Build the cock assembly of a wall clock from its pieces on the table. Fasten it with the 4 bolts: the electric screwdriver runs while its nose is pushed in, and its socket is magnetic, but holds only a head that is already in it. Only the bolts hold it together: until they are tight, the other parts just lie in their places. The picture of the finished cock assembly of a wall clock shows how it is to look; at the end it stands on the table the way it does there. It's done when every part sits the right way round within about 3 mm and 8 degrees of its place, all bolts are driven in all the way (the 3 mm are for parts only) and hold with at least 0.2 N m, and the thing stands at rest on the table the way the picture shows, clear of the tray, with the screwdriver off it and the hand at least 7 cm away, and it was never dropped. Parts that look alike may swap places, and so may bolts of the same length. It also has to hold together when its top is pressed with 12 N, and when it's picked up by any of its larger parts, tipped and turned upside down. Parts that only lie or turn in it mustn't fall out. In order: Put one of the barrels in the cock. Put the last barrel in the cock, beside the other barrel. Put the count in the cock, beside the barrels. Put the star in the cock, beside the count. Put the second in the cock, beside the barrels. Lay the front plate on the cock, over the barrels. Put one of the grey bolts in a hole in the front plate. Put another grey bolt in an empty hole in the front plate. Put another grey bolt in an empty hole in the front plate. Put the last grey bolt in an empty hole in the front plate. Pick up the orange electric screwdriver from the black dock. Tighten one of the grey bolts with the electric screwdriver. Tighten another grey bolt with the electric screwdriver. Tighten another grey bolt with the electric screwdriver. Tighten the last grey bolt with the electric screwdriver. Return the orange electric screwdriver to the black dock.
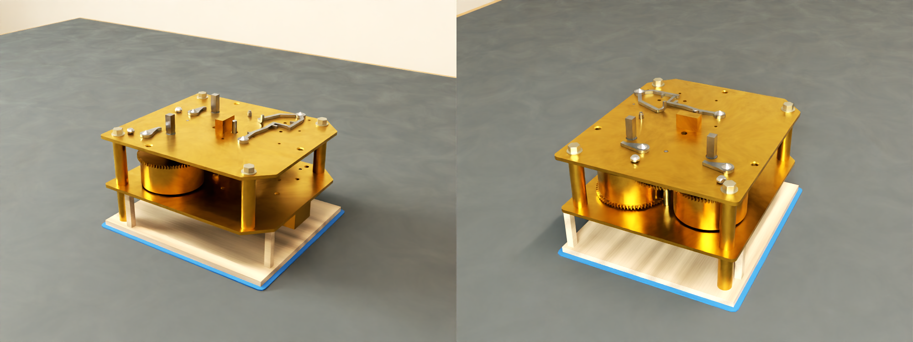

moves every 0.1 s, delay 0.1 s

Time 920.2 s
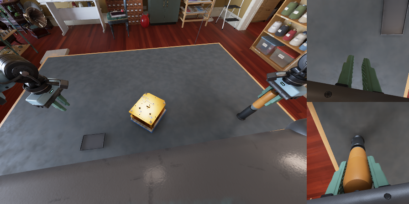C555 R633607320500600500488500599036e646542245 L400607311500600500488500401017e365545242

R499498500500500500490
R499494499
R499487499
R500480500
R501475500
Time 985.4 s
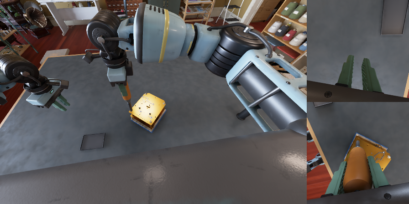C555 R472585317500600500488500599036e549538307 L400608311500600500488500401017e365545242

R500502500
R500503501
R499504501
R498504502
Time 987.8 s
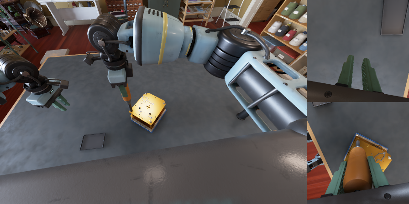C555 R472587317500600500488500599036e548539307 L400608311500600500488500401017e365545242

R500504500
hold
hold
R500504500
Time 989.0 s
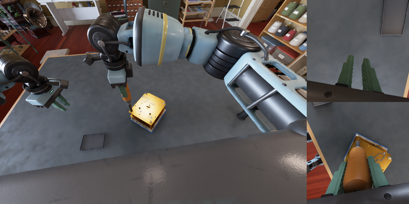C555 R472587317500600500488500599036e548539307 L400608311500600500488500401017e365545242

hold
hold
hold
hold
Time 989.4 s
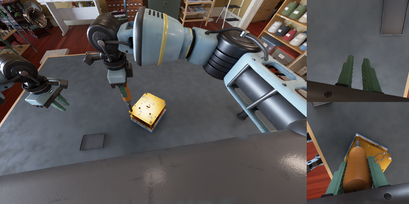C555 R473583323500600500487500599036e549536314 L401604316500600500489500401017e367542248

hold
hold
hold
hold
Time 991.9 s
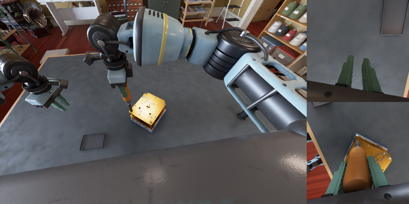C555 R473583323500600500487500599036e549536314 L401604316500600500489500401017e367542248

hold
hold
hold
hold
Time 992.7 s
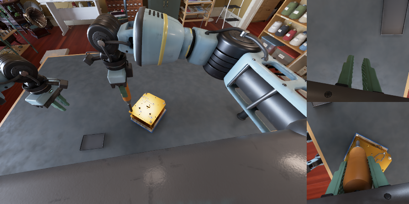C555 R473583323500600500487500599036e549536314 L401604316500600500489500401017e367542248

hold
R500502500
R500500500
R500497500
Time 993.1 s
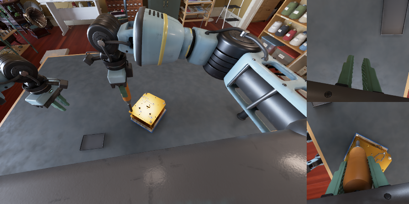C555 R473583323500600500487500599036e549536314 L401604316500600500489500401017e367542248

R500493500
R500490500
R501484500
R502480502
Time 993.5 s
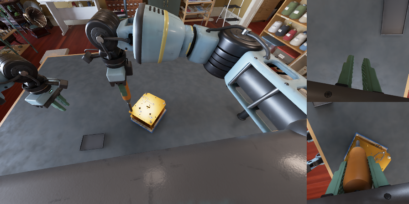C555 R473580323500600500487500599036e550535314 L401603316500600500489500401017e367542247

R504479507
R510482517
R517489528
R522494537
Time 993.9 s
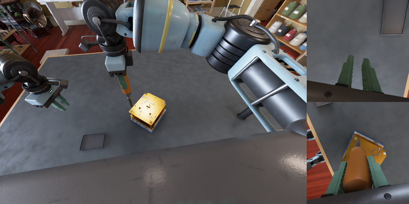C555 R476573326500600500487500599036e551531314 L401604316500600500489500401017e367542248

R525497540
R526497540
R523497535
R517498526
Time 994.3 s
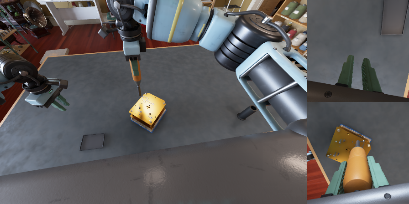C555 R486571343500600499487501599036e556530314 L401604316500600500489500401017e367542248

R510499517
R505499508
hold
hold
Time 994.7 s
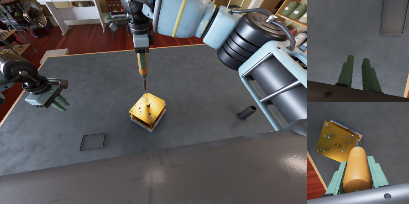C555 R491571351500600500487500599036e557529315 L401604316500600500489500401017e367542248

hold
hold
hold
hold
hold
hold
hold
hold
hold
hold
hold
hold
hold
hold
hold
hold
hold
hold
hold
hold
hold
hold
hold
hold
hold
hold
hold
hold
hold
hold
hold
hold
hold
hold
hold
hold
hold
hold
hold
hold
hold
hold
hold
R500498500
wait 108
R500499500
R501504500
R502511500
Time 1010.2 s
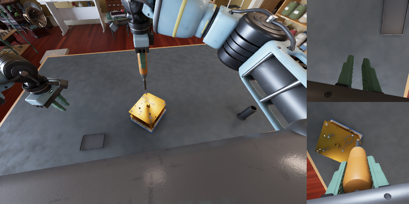C555 R491571351500600500487500599036e557529315 L401604316500600500489500401017e367542248

R502514500
R501513501
R501511500
R500509499
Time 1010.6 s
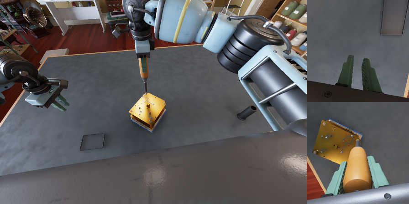C555 R491576352500600500487500599036e558532315 L401604316500600500489500401017e367542248

R500508500
R500508500
R500508500
R500509500
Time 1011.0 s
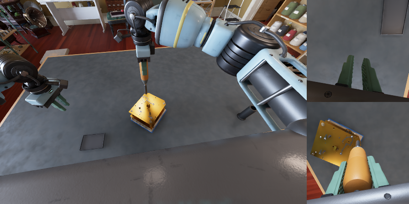C555 R492580352500600499487501599036e559534315 L401604316500600500489500401017e367542248

hold
hold
hold
R501504501
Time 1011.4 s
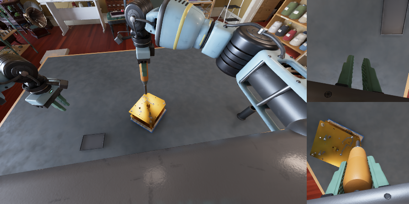C555 R491582352500600499487501599036e559535316 L401604316500600500489500401017e367542248

hold
R500504500
R499504499
R498504499
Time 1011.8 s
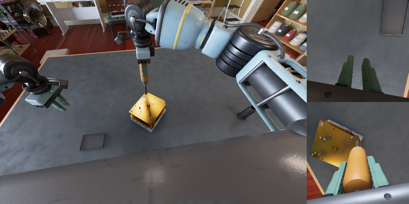C555 R491582352500600499487501599036e559535316 L401604316500600500489500401017e367542248

R497503498
R496503498
R495504497
R495504497
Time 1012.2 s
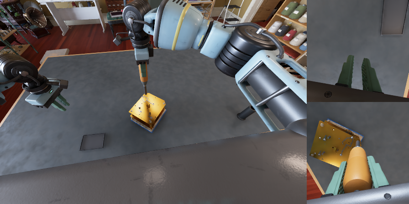C555 R491582351501600500487500599036e558535315 L401604316500600500489500401017e367542248

hold
hold
R498503499
R500503500
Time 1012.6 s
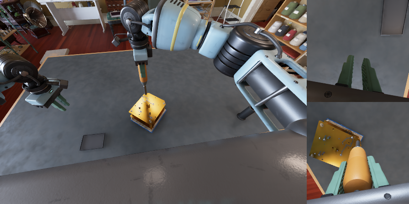C555 R490582351503600501487499599036e557535315 L401604316500600500489500401017e367542248

R501504501
R501504501
R501503501
R501503501
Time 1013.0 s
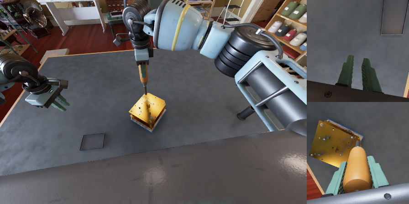C555 R491583351501600500487500599036e558536315 L401604316500600500489500401017e367542248

R501504500
R500504500
hold
hold
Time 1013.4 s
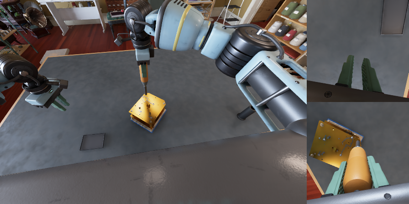C555 R491583351500600500487500599036e559536315 L401604316500600500489500401017e367542248

R500504500
hold
hold
R500504500
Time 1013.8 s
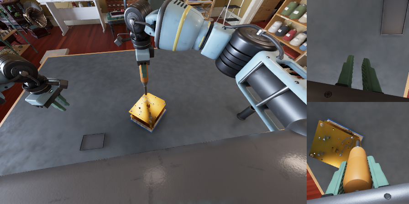C555 R491583351500600500487500599036e559536315 L401604316500600500489500401017e367542248

hold
hold
hold
hold
hold
hold
R500505500
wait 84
R500504501
R500502500
R500500500
R500497500
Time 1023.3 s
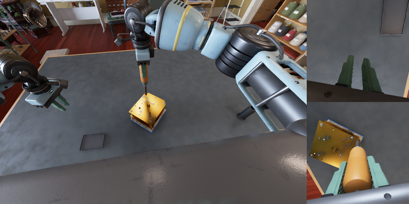C555 R491583351500600500487500599036e559536315 L401604316500600500489500401017e367542248

R500493501
R500489500
R500482499
R500478496
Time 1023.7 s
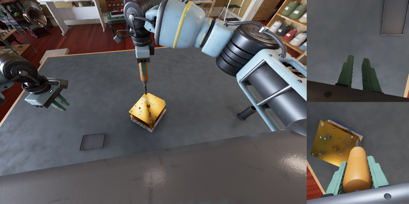C555 R491579351500600500487500599036e559535315 L401603316500600500489500401017e367542247

R501478491
R504483480
R506490468
R508494458
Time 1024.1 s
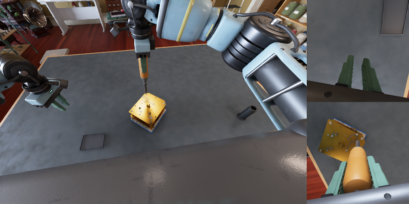C555 R492572345500600500487500599036e561531315 L401604316500600500489500401017e367542248

R509495453e523493499
R510497450
R510498449
R508500450e513498499
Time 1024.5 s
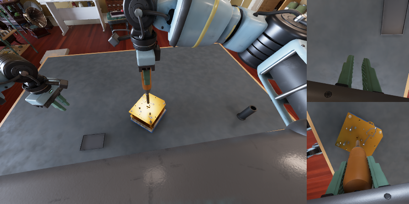C555 R496571325500600500487500599036e571529315 L401604317500600500489500401017e367542248

R506500455
R505500467
R503499480
R501499490
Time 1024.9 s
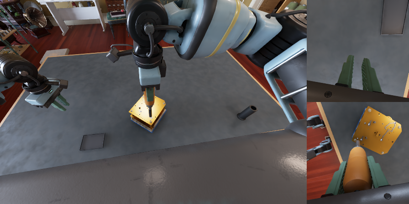C555 R499571308500600500487500599036e575528315 L401604316500600500489500401017e367542248

hold
hold
hold
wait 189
R500503500
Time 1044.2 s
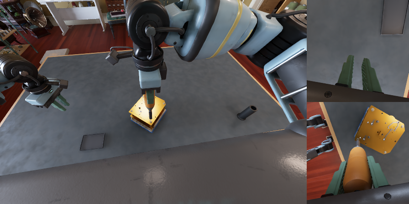C555 R499571307500600500487500599036e575528315 L401604316500600500489500401017e367542248

R500510500
R500514500
R500514500
R500512500
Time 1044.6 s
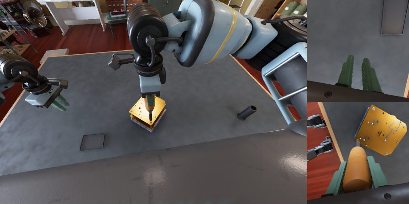C555 R499576307500600500487500599036e575531315 L401604316500600500489500401017e367542248

R500510499
R500510499
R501510500
R501509500
